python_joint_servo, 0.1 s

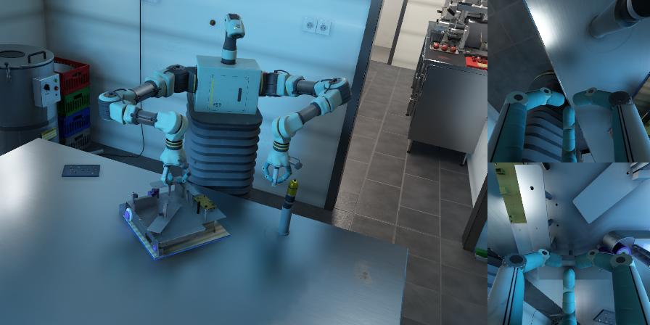R joints 82 47 -84 108 -131 111 -61, 476 -235 127, 0 1 -100, -8 -100 -1, 17, tips 0 -18 133, 15 9 132, -11 7 130. L joints 109 32 -121 107 -101 78 27, 476 158 134, -1 0 -100, 94 -33 -1, 15, tips 0 16 133, 14 -8 132, -13 -8 132. Torso joints 326. Base. Camera 2014 -315 1025, -87 19 -46, 16 98 11
right.servo_j([1.439, 0.825, -1.467, 1.887, -2.282, 1.941, -1.063])
right.gripper.move(0.017)
right.move_thumb(0.000, -0.018, 0.133)
right.move_index(0.015, 0.009, 0.132)
right.move_middle(-0.011, 0.007, 0.130)
left.servo_j([1.899, 0.550, -2.111, 1.861, -1.767, 1.365, 0.470])
left.gripper.move(0.015)
left.move_thumb(0.000, 0.016, 0.133)
left.move_index(0.014, -0.008, 0.132)
left.move_middle(-0.013, -0.008, 0.132)
torso.move(0.326)
base.move(0.000, 0.000, 0.000)

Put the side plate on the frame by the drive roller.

right.servo_j([1.437, 0.827, -1.466, 1.882, -2.278, 1.939, -1.068])
right.gripper.move(0.002)
right.move_thumb(0.000, -0.016, 0.130)
right.move_index(0.012, 0.004, 0.130)
right.move_middle(-0.011, 0.006, 0.130)
left.move_index(0.013, -0.008, 0.133)
left.move_middle(-0.014, -0.008, 0.133)
base.move(0.000, 0.000, 0.001)
